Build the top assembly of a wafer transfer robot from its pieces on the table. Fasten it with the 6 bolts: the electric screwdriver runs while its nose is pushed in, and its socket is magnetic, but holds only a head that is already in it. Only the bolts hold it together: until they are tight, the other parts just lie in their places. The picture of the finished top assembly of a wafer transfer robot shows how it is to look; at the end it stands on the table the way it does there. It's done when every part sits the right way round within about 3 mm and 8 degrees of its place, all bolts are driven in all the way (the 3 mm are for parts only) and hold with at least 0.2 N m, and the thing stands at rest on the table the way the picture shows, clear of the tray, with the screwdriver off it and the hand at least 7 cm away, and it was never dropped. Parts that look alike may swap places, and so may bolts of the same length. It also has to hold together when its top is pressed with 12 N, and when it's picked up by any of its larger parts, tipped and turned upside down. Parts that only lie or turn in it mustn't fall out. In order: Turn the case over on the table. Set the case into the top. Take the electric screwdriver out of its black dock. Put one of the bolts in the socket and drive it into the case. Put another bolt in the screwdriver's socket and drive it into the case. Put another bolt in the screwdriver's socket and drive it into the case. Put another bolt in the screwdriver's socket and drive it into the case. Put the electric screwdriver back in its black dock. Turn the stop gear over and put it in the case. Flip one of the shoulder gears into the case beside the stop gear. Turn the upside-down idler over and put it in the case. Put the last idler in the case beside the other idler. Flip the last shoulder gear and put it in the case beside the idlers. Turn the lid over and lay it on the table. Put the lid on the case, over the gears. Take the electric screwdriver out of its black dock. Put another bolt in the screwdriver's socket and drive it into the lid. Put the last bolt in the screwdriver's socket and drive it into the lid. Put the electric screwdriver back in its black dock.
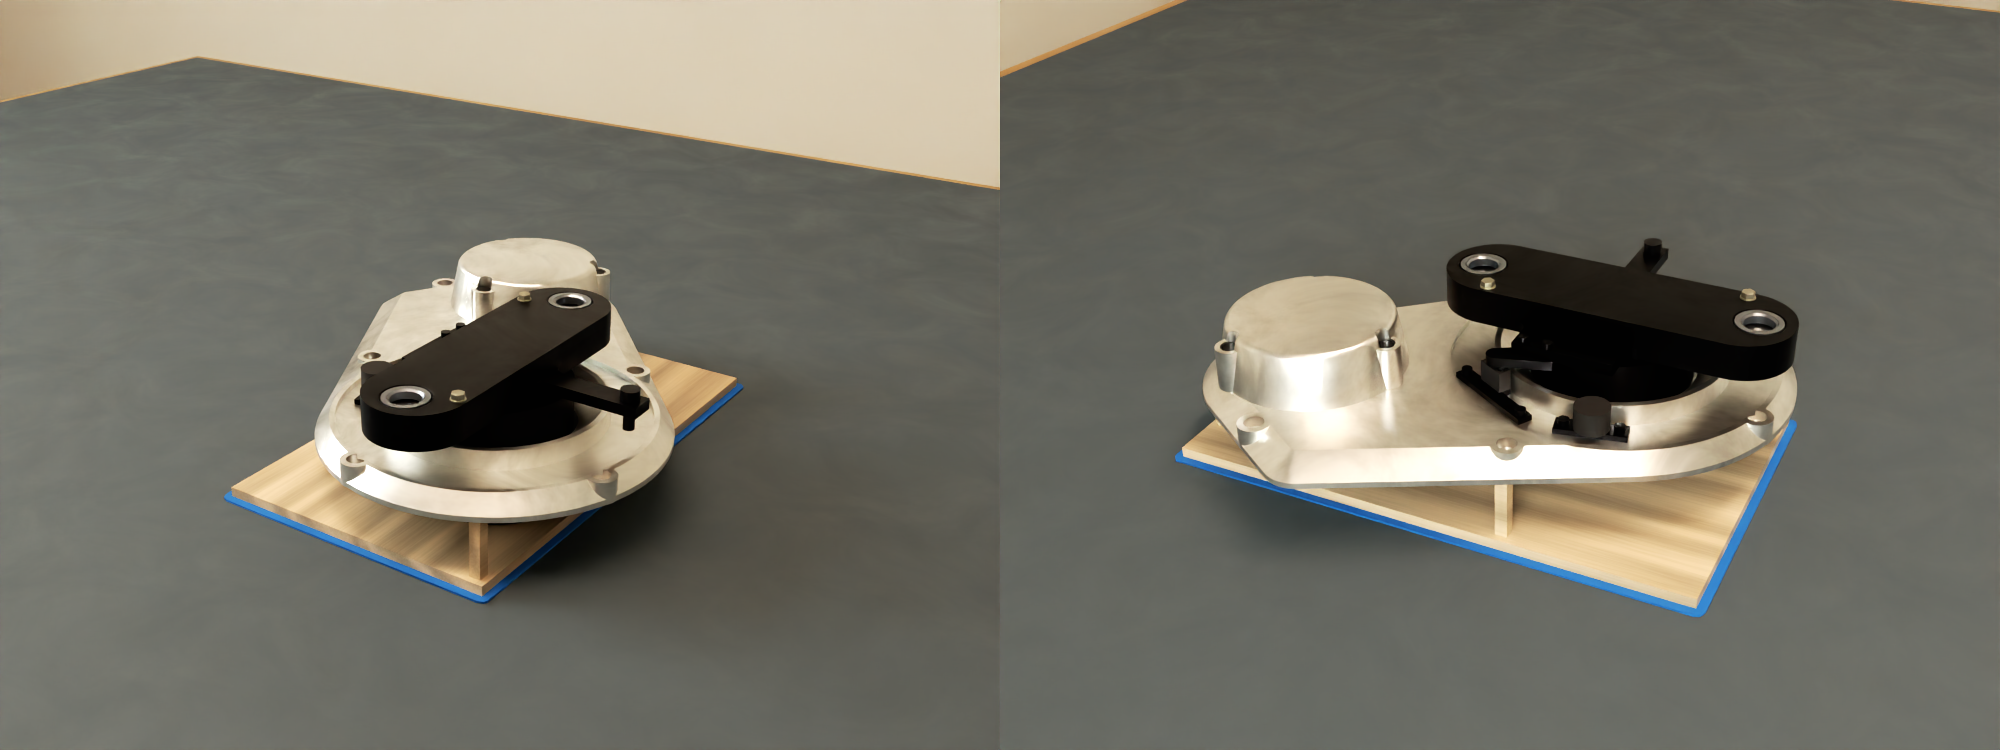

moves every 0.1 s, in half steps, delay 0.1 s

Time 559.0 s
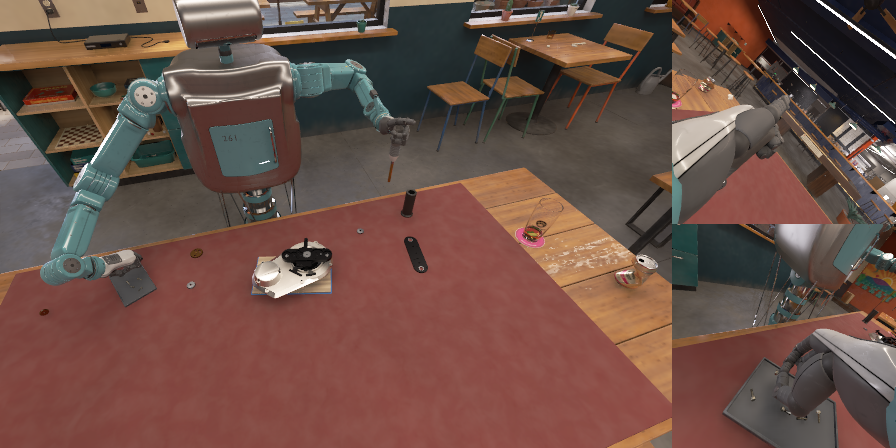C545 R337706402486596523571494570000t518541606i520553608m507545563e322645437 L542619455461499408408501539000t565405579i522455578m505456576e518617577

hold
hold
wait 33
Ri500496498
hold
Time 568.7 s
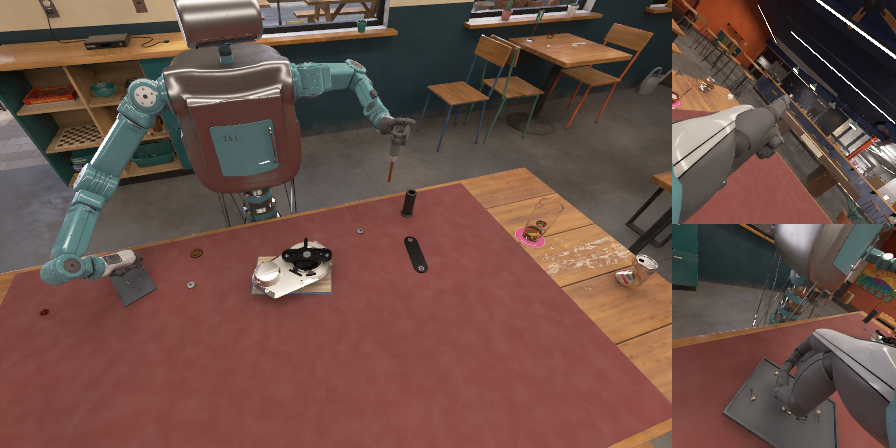C545 R337706402486596523571494570000t518541605i519553608m507545563e322645437 L542619455461499408408501539000t565405579i522455578m505456576e518617577

hold
hold
hold
hold
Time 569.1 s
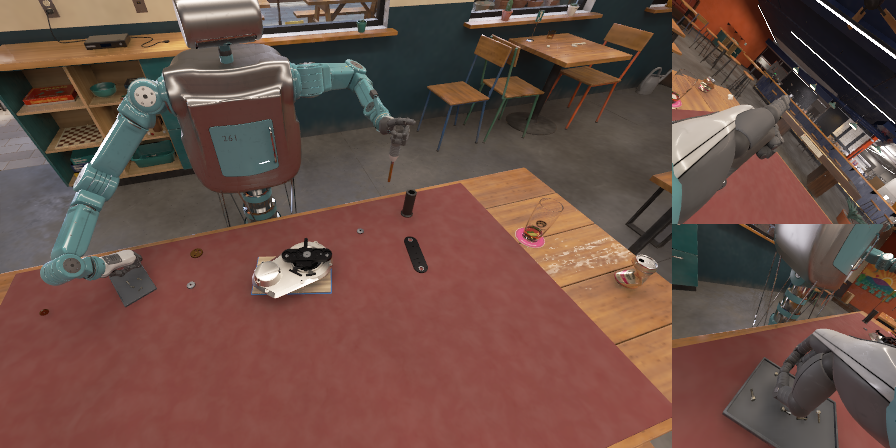C545 R336706402486596523571494570000t518541605i519553608m507545563e322645437 L542619455461499408408501539000t565405579i522455578m505456576e518617577

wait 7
Ri501496497
hold
hold
hold
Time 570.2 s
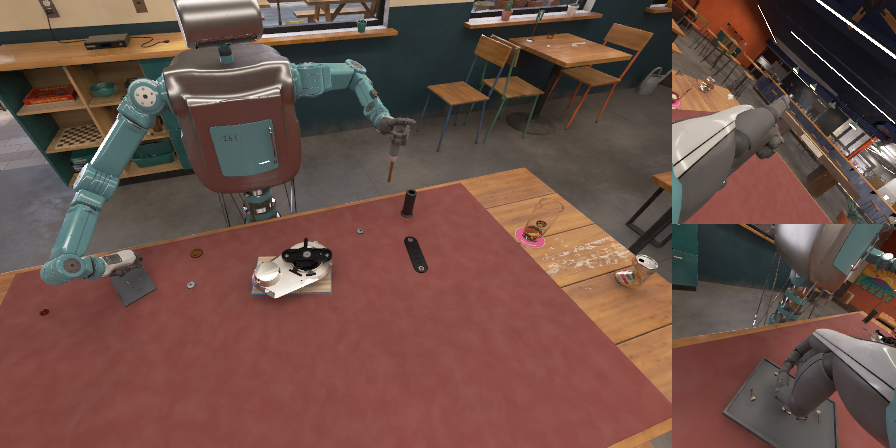C545 R337706402486596523571494570000t518541605i519553608m507545563e322645437 L542619455461499408408501539000t565405579i522455578m505456576e518617577

hold
hold
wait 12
Rt501505498
hold
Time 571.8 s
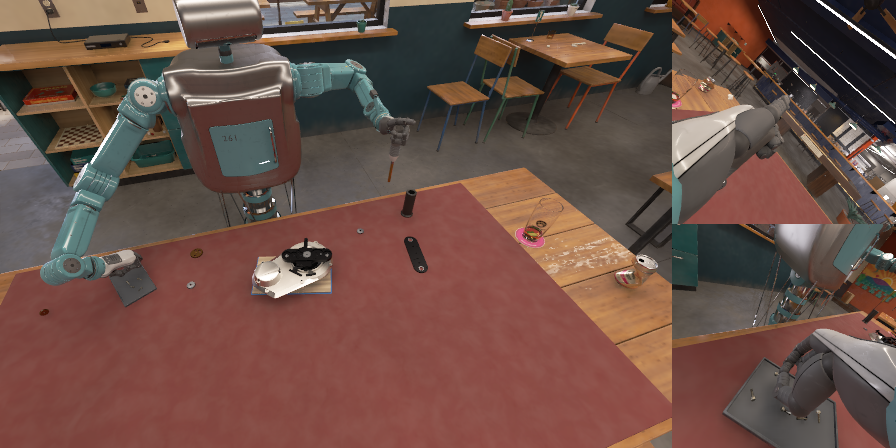C545 R337706402486596523571494570000t518541605i519553608m507545563e322645437 L542619455461499408408501539000t565405579i522455578m505456576e518617577

hold
hold
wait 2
Rt502504498
hold
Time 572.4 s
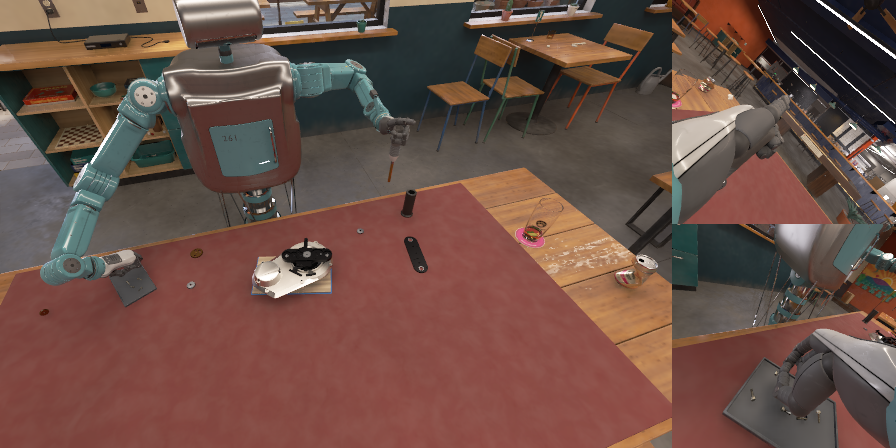C545 R337706402486596523571494570000t518542605i519553608m507545563e322645437 L542619455461499408408501539000t565405579i522455578m505456576e518617577

hold
hold
hold
hold
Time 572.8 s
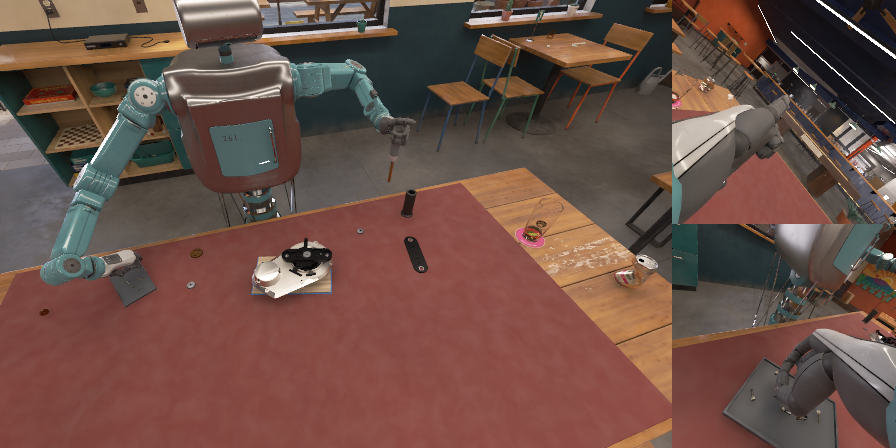C545 R337706402486596523571494570000t519541605i519553608m507545563e322645437 L542619455461499408408501539000t565405579i522455578m505456576e518617577

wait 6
Ri501495497
hold
hold
Ri500495497
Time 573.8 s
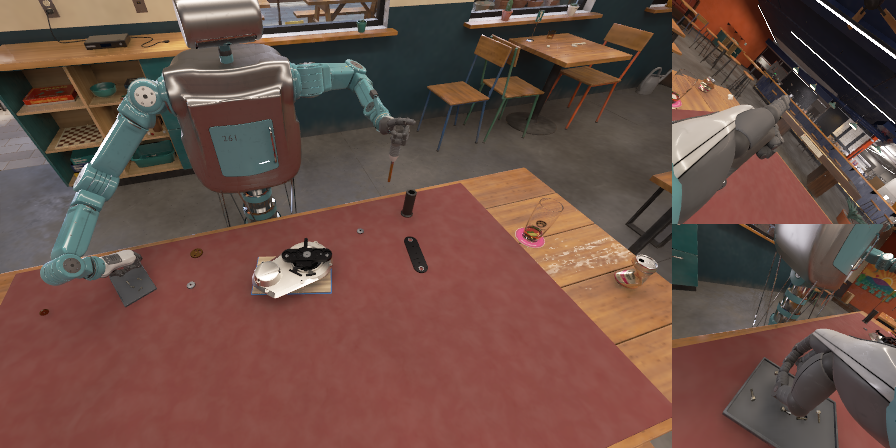C545 R337706402486596523571494570000t519541605i520553608m507545563e322645437 L542619455461499408408501539000t565405579i522455578m505456576e518617577

hold
hold
hold
hold
